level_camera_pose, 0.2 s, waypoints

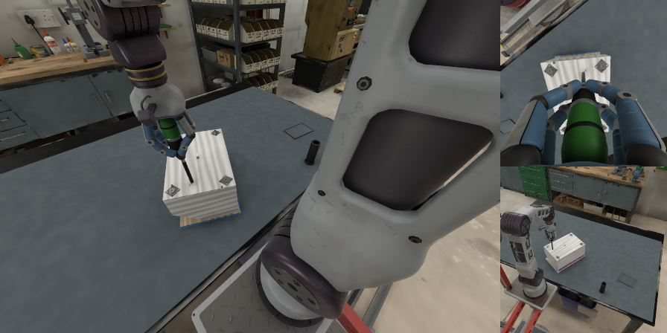R -176 264 324, 1 100 1, -98 1 -19, 4, tips 19 -10 145, 18 10 145, -18 12 145, -18 -11 145. Base. Camera 566, 0 72 70, 100 0 0
R456566331501600501402501481004t500500500i500500500m500500500r500500500 B500500500

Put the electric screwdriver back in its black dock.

R456565331501600501402501481000t496525485i506464475m506462474r506538473
